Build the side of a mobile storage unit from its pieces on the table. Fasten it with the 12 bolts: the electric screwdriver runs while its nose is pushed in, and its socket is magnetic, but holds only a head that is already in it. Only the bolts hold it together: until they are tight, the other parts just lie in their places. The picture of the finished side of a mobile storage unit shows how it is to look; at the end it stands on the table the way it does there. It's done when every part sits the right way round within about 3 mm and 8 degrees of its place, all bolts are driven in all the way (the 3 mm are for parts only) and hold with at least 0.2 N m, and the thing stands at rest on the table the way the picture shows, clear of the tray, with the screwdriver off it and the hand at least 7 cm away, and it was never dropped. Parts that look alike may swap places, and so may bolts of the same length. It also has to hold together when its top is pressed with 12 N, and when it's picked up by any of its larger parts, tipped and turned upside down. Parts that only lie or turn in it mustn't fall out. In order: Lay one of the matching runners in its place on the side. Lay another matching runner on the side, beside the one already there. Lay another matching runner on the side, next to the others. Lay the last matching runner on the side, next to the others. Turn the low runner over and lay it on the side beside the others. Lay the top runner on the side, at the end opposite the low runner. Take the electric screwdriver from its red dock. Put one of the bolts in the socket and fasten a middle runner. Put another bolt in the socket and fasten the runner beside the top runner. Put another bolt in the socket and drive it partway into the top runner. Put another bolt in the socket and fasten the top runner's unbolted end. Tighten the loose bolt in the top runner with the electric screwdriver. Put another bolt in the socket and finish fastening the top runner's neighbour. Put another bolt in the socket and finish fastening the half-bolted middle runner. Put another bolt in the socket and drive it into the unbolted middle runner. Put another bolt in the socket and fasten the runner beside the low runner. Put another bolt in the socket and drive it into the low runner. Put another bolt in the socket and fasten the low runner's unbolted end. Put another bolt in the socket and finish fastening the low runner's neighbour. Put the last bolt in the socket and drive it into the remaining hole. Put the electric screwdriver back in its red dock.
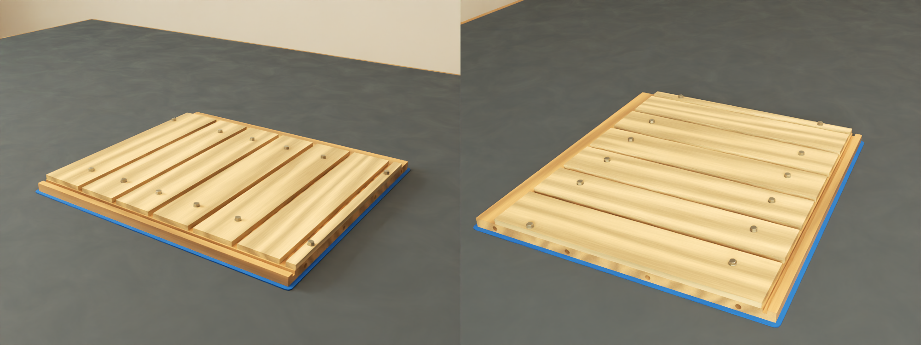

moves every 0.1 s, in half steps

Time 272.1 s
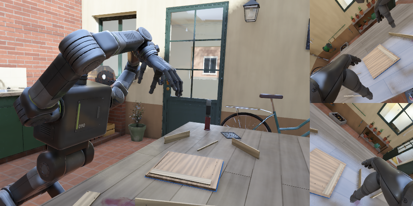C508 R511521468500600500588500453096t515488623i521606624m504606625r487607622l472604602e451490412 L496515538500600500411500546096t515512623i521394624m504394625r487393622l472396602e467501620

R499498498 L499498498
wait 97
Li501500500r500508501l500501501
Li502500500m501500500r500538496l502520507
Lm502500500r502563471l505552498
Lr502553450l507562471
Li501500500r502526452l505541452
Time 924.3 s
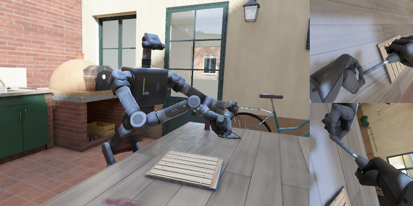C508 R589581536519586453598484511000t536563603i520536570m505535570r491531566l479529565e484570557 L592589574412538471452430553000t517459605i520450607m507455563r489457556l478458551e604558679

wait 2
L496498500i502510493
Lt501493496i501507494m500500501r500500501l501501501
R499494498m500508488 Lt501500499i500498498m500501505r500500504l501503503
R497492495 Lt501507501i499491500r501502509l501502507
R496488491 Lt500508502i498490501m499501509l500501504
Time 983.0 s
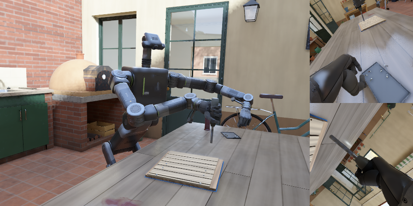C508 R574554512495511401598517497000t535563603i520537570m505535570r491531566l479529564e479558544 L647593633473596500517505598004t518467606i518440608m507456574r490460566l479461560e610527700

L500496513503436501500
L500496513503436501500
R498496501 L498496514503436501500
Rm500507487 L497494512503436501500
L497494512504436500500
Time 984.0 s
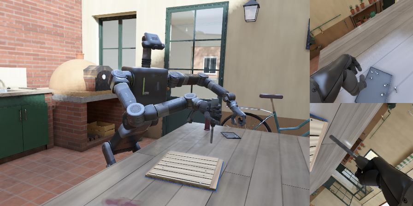C508 R574554512495511401598518497000t535563603i520537570m506535570r491531566l478529564e479558544 L647592638483597481421498561004t518467606i518440608m507456574r490460566l479461560e598516724

L492498506503446501500e494502510
Re503498496 L487500506503442501500
Ri502509484 L484500508504440498500
Rl499512484 L478500509503436496500
L460512504502434495500
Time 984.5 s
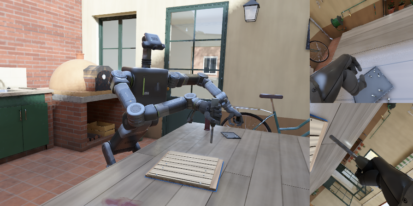C508 R574554512495511401598518497000t535563603i520537570m506535570r491531566l479529564e479558543 L643593640495597477401498512004t518467606i518440608m507456574r490460566l479461560e598516725

L446518499502436495500
L436522496502436495500
L430526494504436494500e538538437
L433526495503436492500
Rr499513487 L436526496503436492500
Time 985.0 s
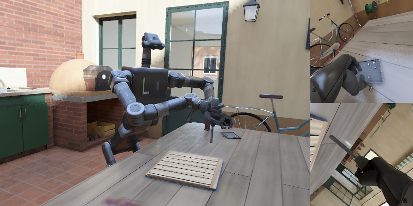C508 R574554512495511401598518497000t535563603i520537570m506535570r491531566l479529564e479557543 L628599639514597480410504456004t518467606i518440608m507456574r490460566l479461560e605524712

L431532496505434496500e532554406
Rm500507487 L437526493503442496500
L462512496503466496500
L485504501
hold
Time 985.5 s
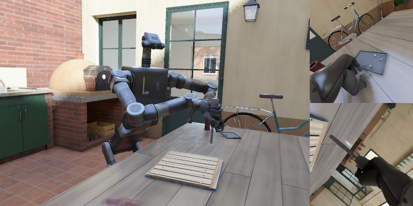C508 R574554512495511401598518497000t535563603i520537570m506535570r491531566l479529564e479557544 L619603639523597488430508429004t518467606i518440608m507456574r490460566l479461560e610533696

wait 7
Rl499512484
hold
hold
hold
hold
Ri501509485
Rm499507487
Rr498512487
hold
hold
hold
Rm500507487
hold
hold
Rm501507487
hold
Rr499512487
hold
Rl498511484
hold
hold
hold
hold
Rl499512485
hold
hold
hold
Ri502509484
hold
hold
hold
Rl499512484
Rm500508487
hold
hold
hold
hold
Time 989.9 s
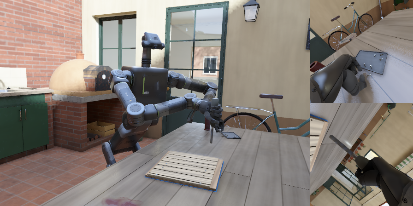C508 R574554512495511401598518497000t535563603i520537570m506535570r491531565l479529564e479557544 L619604639522597488429507430004t518467606i518440608m507456574r490460566l479461560e610534696

L500502496500498500500
L506512486500488500500
L513522480500482500500
L510526484500488500500
Ri501509484r499513488 L503522492500494500500
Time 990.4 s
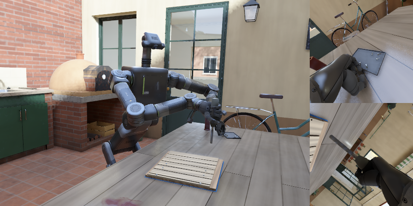C508 R574554512495511401598518497000t535563603i520537570m506535570r491531565l479529564e479557544 L621609635523597490436507424004t518467606i518440608m507456574r490460566l479461560e610537691

L497510499
Rm499507487
L498498501
hold
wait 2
Rm500507487 L497500499
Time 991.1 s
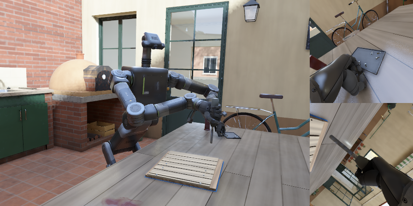C508 R574554512495511401598518497000t535563603i520537570m505535570r491531566l479529564e479557544 L621610635523597490436507423004t518467606i518440608m507456574r490460566l479461560e610538690

Rl498511485 L498502501
Rr498512487 L498506501
L498498501
Rm501507487 Li500499500
hold
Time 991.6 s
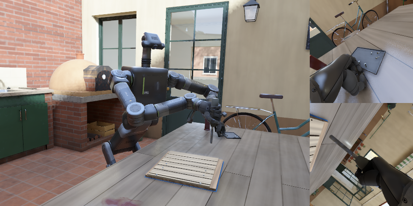C508 R574554512495511401598518497000t535563603i520537570m505535570r491531566l478529564e479557544 L622610635523597490436507423004t518467606i518440608m507456574r490460566l479461560e610538690

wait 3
Rl499512484
Lt500495500i500504500
L498500501
L498502501i501505500
Li501505500
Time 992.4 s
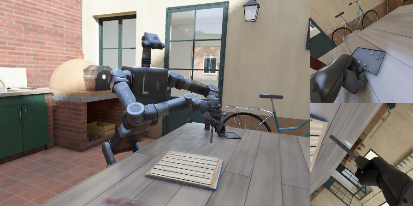C508 R574554512495511401598518497000t535563603i520537570m506535570r491531565l479529564e479557544 L622610636523597490437508423000t518462606i519443608m507456574r490460566l479461560e610538690

L496502500498500501500
Lt500499500i500505500
Rm500507487 L497502499t500498500i500504500
Rr499512487 Lt500500499i500501499
Lt500497498i500502499m500500499r500500498l500500498
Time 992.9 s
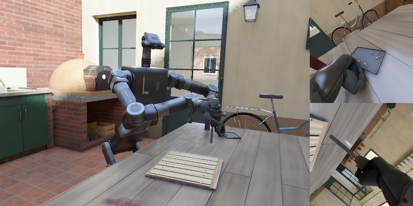C508 R574554512495511401598518497000t535563603i520537570m506535570r491531565l479529564e479557544 L621611635523597490437507423000t518462606i519448607m507456574r490460566l479461560e610538690

Lt501496498i501503499m500500497r500500497
Lt501495498i501504499l501500497
Ri502509485 Li500503499m500500497r500500497
Lm500500498r500499498l500499498
Li500503499m500500498
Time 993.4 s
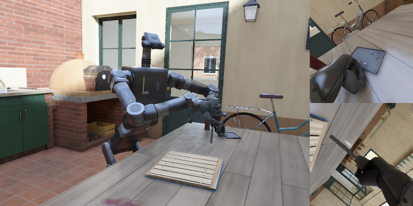C508 R574554512495511401598518497000t535563603i520537570m506535570r491531565l479529564e479557544 L621611635523597490437507423000t518460605i519449606m507456570r491460562l479460556e610538690

Lt501495498r499499499l500499499
Li501504499m500500498r499499499l500500499
Lt500497498i500501499m499500500
Lt500502500i499495501m500500502r500500502l500500502
Lt500507502i499490501m500500502l501502503
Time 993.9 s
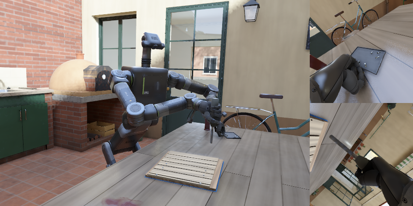C508 R574554512495511401598518497000t535563603i520537570m506535570r491531565l479529564e479557544 L621611635523597490437507423000t518461605i519448606m506456570r490459562l478460556e610538690

Lt500508502i499489502m500500502
Lt500505500i498489502m500500502r500500502l500501502
Li498491502m500500502r500500502
Li499494502m500500502r500500502
Lm500500502l500499501
Li499496502r500501501
hold
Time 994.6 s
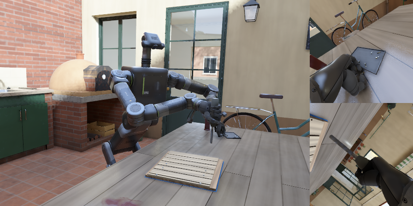C508 R574554512495511401598518497000t535563603i520537570m506535570r491531565l479529564e479557544 L621610635523597490437507423006t518467606i518437607m507456574r490460566l479461560e610538690

Ri501509484 Li499497502l501500500
hold
Lt500500501i499498502
L497496504
L489480510
L482464513i500499501
L480454514i500502500
L482460513i501503499
